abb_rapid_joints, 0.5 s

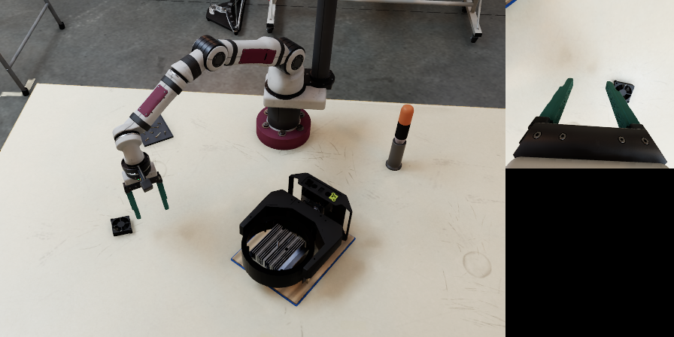R joints 43 57 63 -10 73 87, 407 -325 77, 8 13 -99, 43 -90 -8, 64. Camera 1338 30 1267, -68 -6 -73, -9 100 0
MoveAbsJ [42.7,56.6,63.0,-10.4,72.9,87.0], vmax, fine, tool0;
g_MoveTo 64.2;

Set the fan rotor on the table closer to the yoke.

MoveAbsJ [51.6,70.4,42.6,-4.8,74.3,80.4], vmax, fine, tool0;
